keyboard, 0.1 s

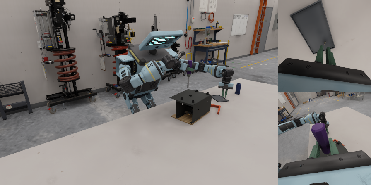R 353 282 1198, 82 37 44, 47 1 -88, 27. L 728 580 1400, -2 100 -4, 92 0 -40, 10. Base. Camera 624, -1 35 94, 100 4 0

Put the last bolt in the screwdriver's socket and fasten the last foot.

R> x27 L> f3 s1
